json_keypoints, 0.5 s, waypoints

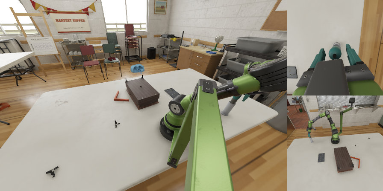R -334 -301 171, -21 -32 -92, -84 55 1, 70. Camera 16 421 561, 33 -73 -60, -91 -41 0
{"arm": {"points": [-308.0, -263.2, 282.2, -296.1, -325.5, 170.9, -371.1, -276.6, 171.5]}}

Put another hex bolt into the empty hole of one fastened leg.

{"arm": {"points": [-267.1, -243.9, 355.4, -271.0, -308.6, 246.5, -341.5, -268.8, 255.9]}}
